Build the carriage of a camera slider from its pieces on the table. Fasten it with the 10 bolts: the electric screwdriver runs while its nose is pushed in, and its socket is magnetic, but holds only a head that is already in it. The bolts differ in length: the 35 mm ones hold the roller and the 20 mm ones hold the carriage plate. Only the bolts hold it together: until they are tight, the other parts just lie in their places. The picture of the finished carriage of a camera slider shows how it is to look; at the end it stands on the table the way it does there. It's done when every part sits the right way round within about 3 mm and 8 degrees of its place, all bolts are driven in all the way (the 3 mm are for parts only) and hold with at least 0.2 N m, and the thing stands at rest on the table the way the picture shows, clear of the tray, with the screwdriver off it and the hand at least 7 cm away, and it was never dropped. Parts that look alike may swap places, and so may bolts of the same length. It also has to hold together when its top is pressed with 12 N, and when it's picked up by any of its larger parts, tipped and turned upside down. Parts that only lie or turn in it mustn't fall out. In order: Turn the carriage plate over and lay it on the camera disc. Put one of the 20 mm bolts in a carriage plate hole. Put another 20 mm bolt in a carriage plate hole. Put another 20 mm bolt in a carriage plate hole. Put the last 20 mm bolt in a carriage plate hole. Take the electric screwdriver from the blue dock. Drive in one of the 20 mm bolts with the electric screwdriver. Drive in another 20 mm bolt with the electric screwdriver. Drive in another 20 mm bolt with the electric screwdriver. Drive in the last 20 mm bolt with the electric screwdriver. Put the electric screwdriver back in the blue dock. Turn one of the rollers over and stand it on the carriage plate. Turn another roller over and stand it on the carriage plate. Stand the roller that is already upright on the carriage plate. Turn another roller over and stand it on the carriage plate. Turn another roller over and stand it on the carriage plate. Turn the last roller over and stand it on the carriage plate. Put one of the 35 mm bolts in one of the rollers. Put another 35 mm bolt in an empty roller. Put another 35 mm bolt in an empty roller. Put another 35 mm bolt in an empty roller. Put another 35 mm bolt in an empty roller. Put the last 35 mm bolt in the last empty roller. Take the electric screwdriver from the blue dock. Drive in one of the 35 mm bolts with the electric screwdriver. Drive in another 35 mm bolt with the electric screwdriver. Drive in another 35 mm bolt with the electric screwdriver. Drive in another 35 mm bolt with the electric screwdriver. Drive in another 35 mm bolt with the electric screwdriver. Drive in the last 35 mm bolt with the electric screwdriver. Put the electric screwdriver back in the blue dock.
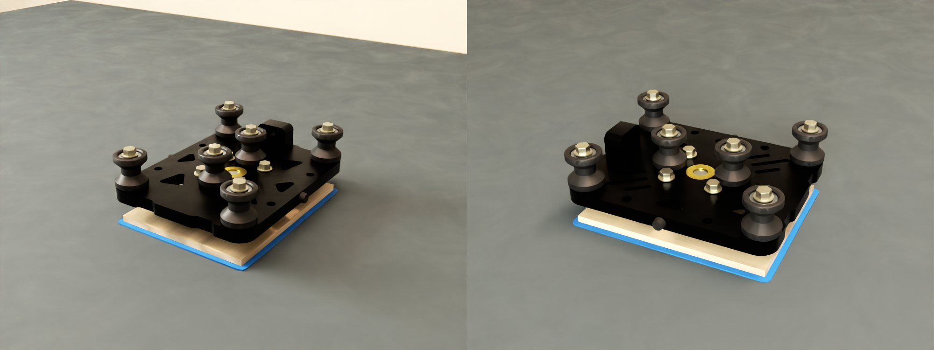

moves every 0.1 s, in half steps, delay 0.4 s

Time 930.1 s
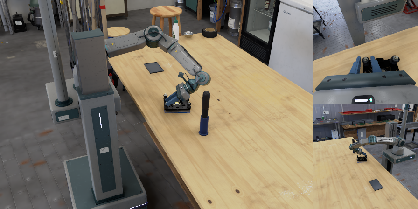C532 R508739620420560497499503600029e493665673

hold
R500498500500500500471
hold
hold
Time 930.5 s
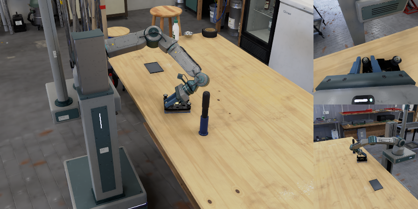C532 R506741620420560497498502600029e493665673

hold
hold
R498500500
R496502500
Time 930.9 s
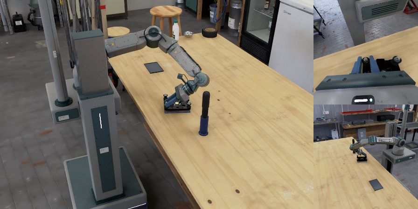C532 R506741620420560497498502600023e493665673

R500500500
R504500498
R502500500
R498500502
R498500502
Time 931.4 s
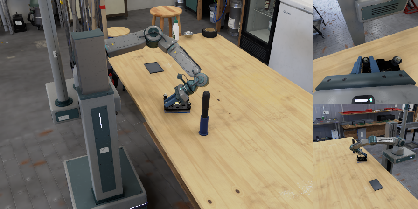C532 R506741620420560497498502600023e493665673

R500500498
hold
R500500500
R498500502
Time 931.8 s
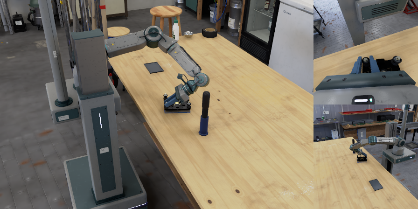C532 R506741620420560497498502600023e493665673

R496500500
hold
R500500500
hold
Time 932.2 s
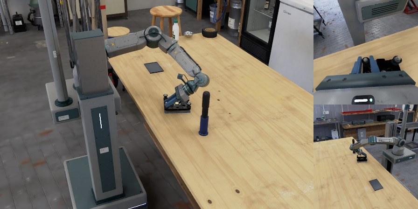C532 R506741620420560497498502600023e493665673

hold
hold
hold
hold
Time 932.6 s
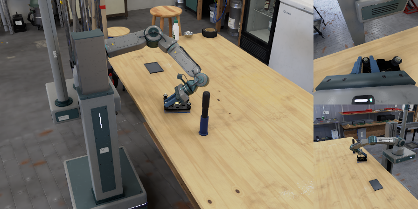C532 R506741620420560497498502600023e493665673

hold
hold
hold
hold
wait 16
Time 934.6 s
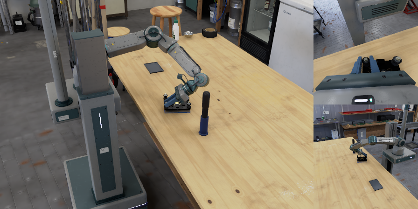C532 R506741620420560497498502600023e493665673

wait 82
R500500500500500500514
R500500500500500500506
hold
hold
hold
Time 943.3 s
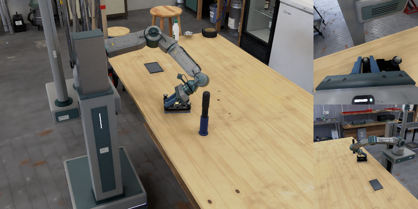C532 R506741620420560497498502600023e493665673

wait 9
R500496500
R500492500
R500486500
R500482500
R500478500
R500476500
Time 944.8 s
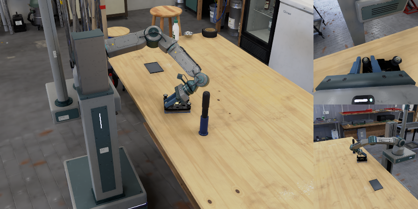C532 R506741620420560497498502600029e493665673

R500478500
R500484500
hold
hold
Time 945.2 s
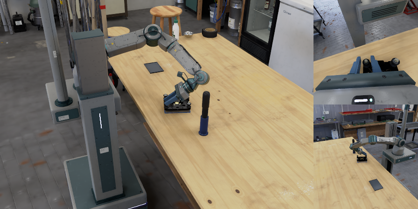C532 R506737620420560497498502600029e492663674

hold
hold
hold
hold
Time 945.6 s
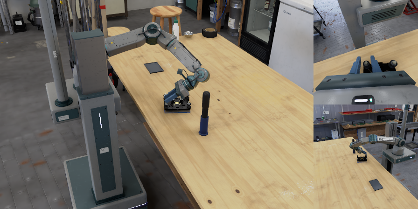C532 R506734620420560497498502600029e492661674

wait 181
R500498498
R500490498
R504478496500500498500
R508458494502498496500
R511438487504496494500
R515418483503494490500
R521406479503494488500
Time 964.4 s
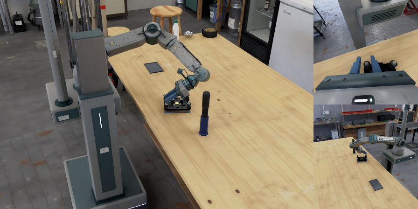C532 R506733620420560497498502600029e492660674

R525400477503494486500
R525402475505492488503
R528406470505492486500
R532412466505490482508
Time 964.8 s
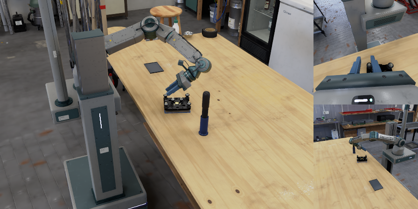C532 R509719617424565496495500600029e489652673

R540424458507488478500
R545436451509486473509
R551450445510484471500
R557462443510484467505
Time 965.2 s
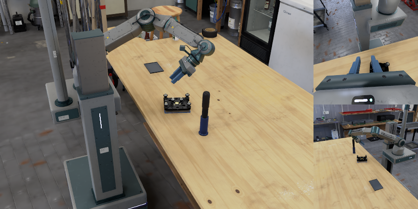C532 R514701612431572495490498599032e486640668

R559478441510484467500
R559492439512482465500
R557506439512482465500
R557512441510482465500
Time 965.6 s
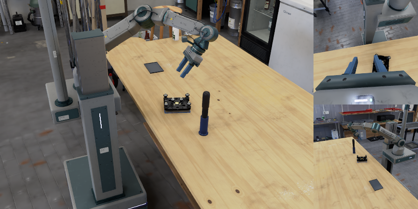C532 R525686601448585493478494597054e483633659

R559518443510482465500
R559522443510482467500
R553526447510484469500
R546530455509486473500
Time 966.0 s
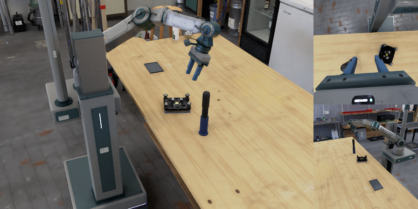C532 R537685590468595495466493594054e483631647

R532532468507490480500
R521532479505494486500
R511526489
R506520498
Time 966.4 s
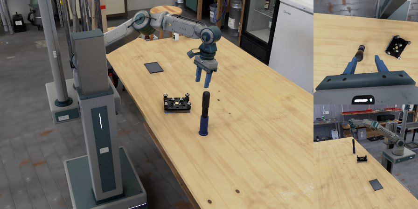C532 R550689577492600500452496588054e484633635

hold
hold
hold
hold
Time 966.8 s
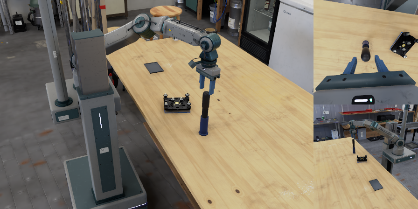C532 R554695573501600503449498586054e484635630

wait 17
R500506500
R500514502
R500524502
R500534502
R500546500
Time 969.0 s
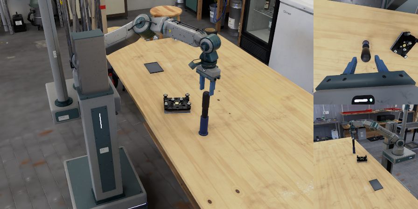C532 R554696573501600503449498586054e484636630

R500552500
R500550500
R500544500
R500534500
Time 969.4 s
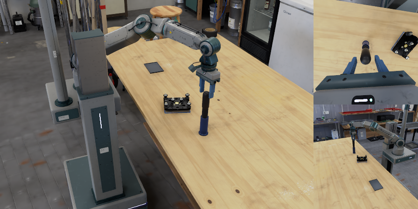C532 R554700573501600503449498586054e485637631

R502522500
R500510500
R500504500
hold
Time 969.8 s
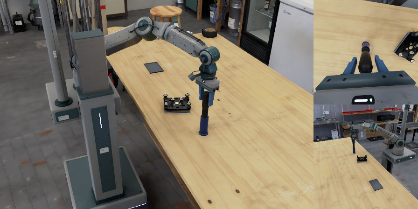C532 R555711574500600503449498586054e487639632

R500500500500500500460
R500500500500500500460
R500500500500500500460
R500500500500500500490
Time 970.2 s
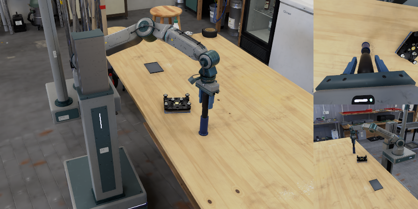C532 R555714573501600503449498586054e487641632

R500500500500500500490
R500500500500500500490
hold
hold
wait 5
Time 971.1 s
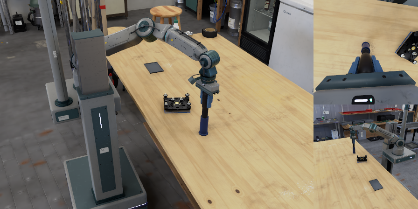C532 R555714574501600503449498586035e487641632

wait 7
R500498500
R498492500
R498480500
R498460500
R500444498
R500430498
R500424500
R498424506500498500500
R495428512500496500500
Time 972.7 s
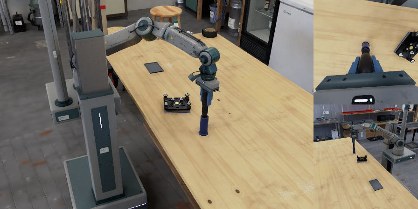C532 R555709574500600503448498586035e487639632

R490440529500490500500
R485452549500484500500
R478470573500478500500
R473482588500474500500
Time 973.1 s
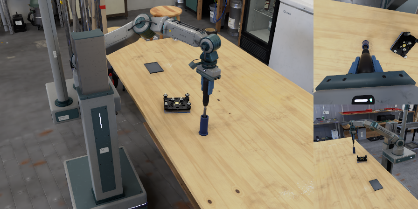C532 R555696574501600503448498585035e484635630

R469496598500470500500
R470502602500468500500
R470510604500468500500
R471516600500468502500
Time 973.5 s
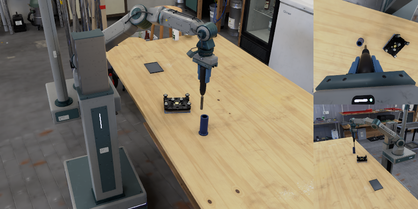C532 R551686586501600503437498578035e480627638

R475526588500472502500
R478530571500478500500
R485532551500484500500
R490532533500490500500
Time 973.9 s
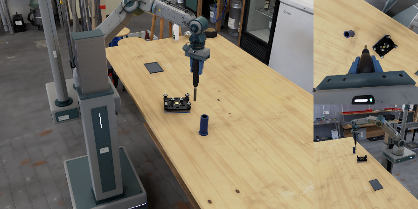C532 R545688607500600503421498562035e470615654

R497526514
R498516504
R498506500
hold
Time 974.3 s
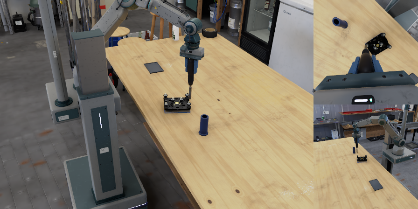C532 R542693620500600502413498550035e464611662

hold
hold
hold
hold
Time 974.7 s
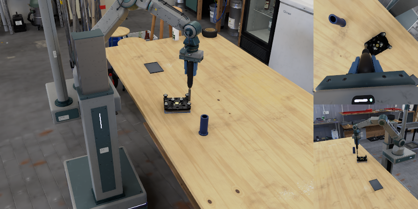C532 R542698622499600502413498549035e465612663

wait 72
R500500500
R500502502
R498506504
R498508504
R498510502
R500512500
R500518500
